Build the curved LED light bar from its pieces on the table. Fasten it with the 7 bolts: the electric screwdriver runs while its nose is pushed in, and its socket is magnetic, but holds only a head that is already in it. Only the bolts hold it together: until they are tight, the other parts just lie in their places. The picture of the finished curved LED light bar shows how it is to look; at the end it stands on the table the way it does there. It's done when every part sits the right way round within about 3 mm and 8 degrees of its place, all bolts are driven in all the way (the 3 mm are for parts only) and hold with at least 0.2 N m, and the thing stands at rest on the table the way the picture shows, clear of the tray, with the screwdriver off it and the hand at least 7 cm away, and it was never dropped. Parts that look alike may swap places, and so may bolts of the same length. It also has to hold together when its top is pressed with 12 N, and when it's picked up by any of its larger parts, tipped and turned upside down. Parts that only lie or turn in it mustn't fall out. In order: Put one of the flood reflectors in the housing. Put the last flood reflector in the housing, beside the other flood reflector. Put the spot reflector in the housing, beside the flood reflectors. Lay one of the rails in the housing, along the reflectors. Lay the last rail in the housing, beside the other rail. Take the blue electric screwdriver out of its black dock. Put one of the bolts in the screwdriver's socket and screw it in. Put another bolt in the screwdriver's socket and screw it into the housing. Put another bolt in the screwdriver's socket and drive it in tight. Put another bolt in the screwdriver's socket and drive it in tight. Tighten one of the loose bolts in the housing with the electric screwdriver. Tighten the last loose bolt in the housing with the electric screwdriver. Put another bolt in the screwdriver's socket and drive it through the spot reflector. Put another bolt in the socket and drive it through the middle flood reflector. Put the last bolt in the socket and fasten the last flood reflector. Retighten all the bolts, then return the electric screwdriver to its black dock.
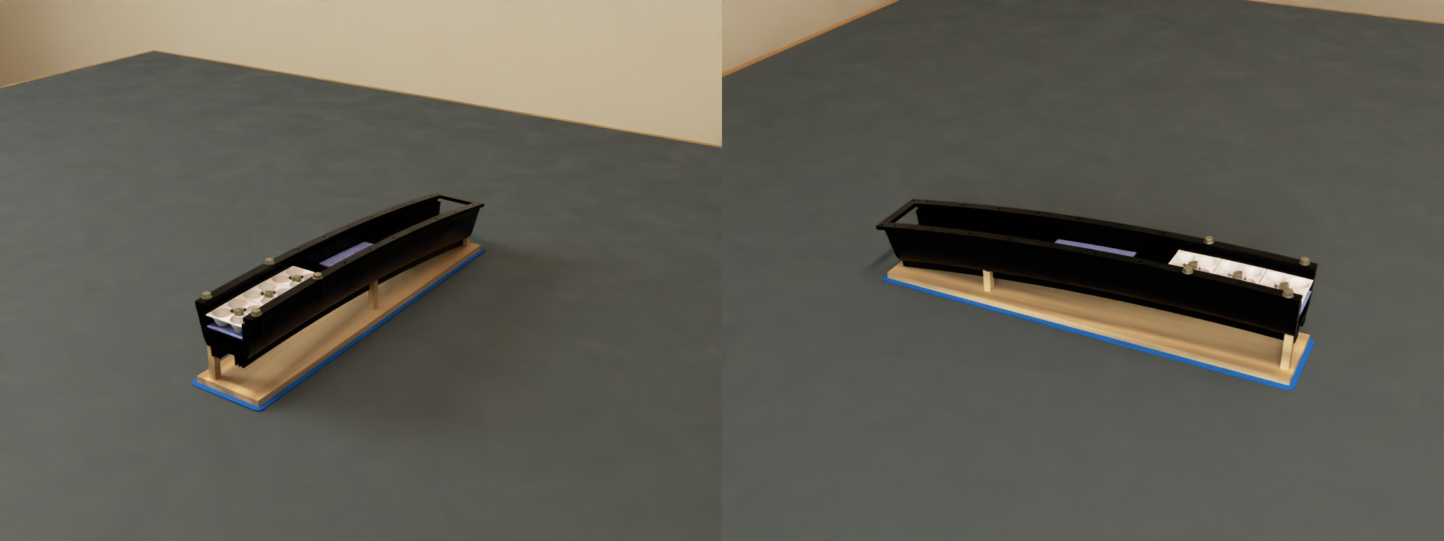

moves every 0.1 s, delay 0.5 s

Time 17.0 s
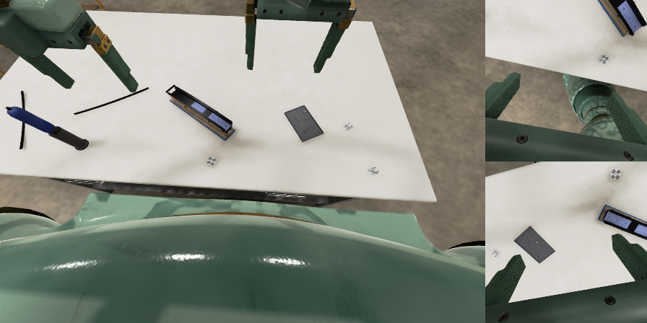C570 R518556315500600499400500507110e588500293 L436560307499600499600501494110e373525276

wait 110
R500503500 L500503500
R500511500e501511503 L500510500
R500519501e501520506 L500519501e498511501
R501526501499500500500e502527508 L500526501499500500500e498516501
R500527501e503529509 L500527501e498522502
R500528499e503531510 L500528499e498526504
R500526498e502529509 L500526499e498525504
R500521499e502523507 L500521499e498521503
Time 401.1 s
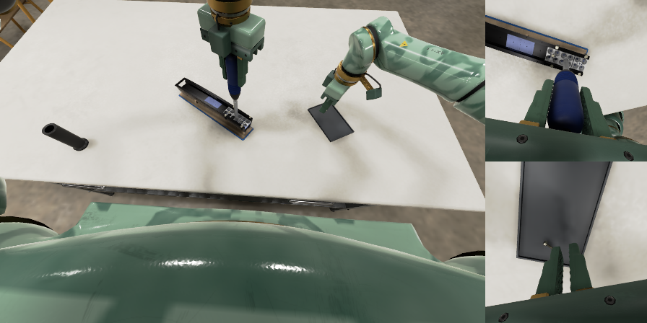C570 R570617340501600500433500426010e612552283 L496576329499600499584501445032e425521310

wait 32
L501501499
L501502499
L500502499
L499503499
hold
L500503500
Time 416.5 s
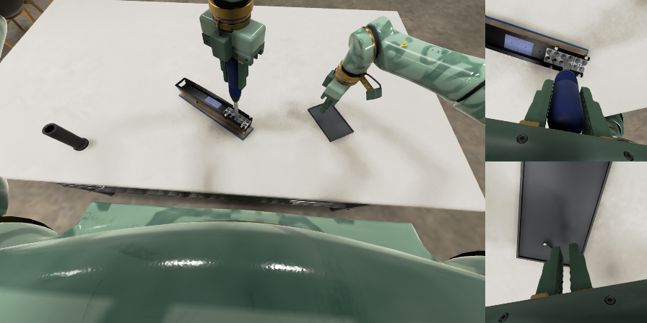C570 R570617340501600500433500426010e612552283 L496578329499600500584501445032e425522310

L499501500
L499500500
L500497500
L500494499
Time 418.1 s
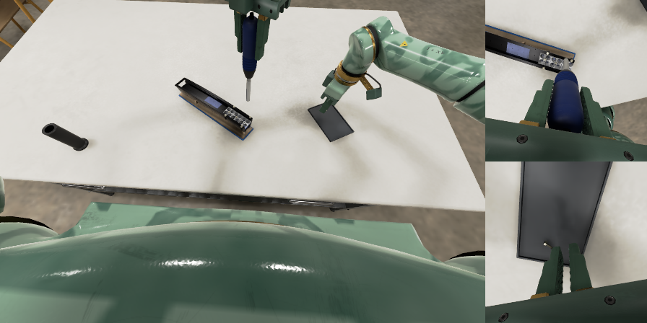C570 R570617340501600500433500426010e612552283 L507559333499600499584501445032e439510309

L500499499
hold
hold
hold
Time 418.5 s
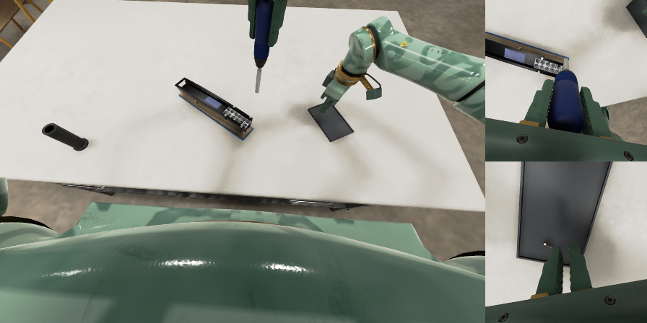C570 R570617340501600500433500426010e612552283 L511557334499600499584501445032e443509308

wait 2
R500498499
R500495499
R500491500500499500500
R501489501500494500500
R502489502500488500500
R502493504500478500500
R503498506500470500500
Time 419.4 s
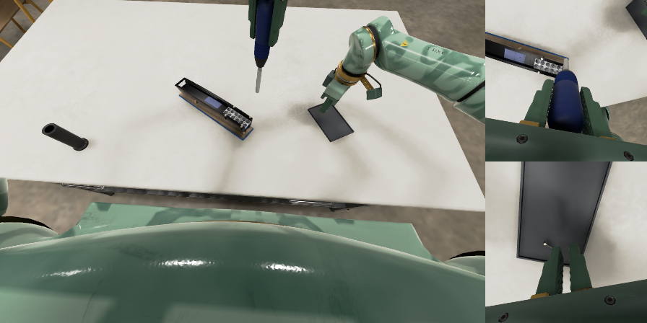C570 R570617340501600500433500426010e612552283 L511557334499600499584501445032e443509308

R503506506500468500500
R503510506500471500500
R501510505500478500500
R500507504501487500500
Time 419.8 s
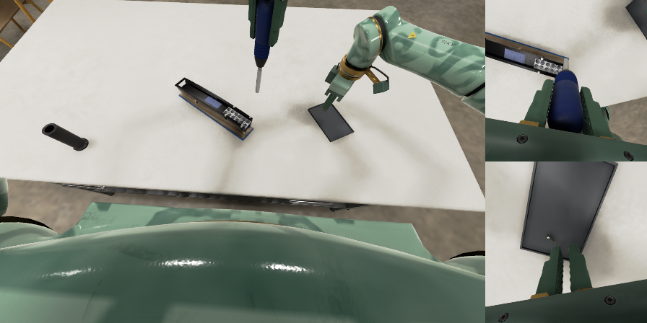C570 R571613341501600500448500415010e613549283 L511557334499600499584501445032e443509308

R500504501501494500500
R500501500
R500499499500500500500
hold
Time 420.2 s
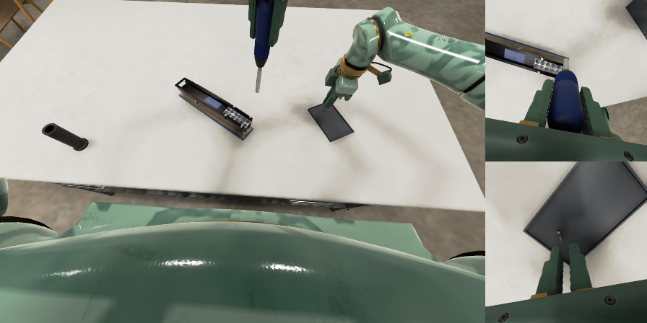C570 R572616344500600500487500401010e611549285 L511557334499600499584501445032e443509308

hold
hold
hold
hold
hold
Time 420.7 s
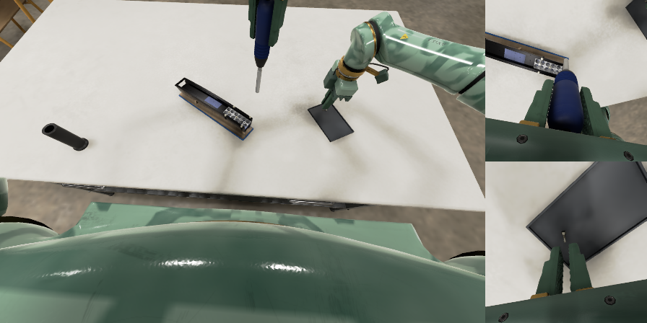C570 R572617344500600500492500400010e611549285 L511557334499600499584501445032e443509308

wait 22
R500500500500501500500
R500502500
R501505500500502500500
R502507500500503500500
R502509499500504500500
R502511499500504500500
R501510500
R501507500500501500500
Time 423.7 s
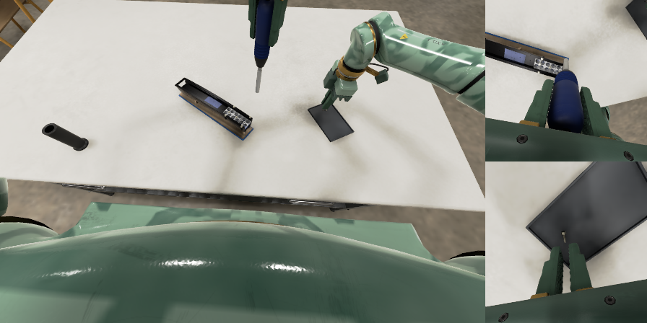C570 R572619345500600500490500401010e610550285 L511557334499600499584501445032e443509308

R500504499
hold
hold
R500500499500500500497
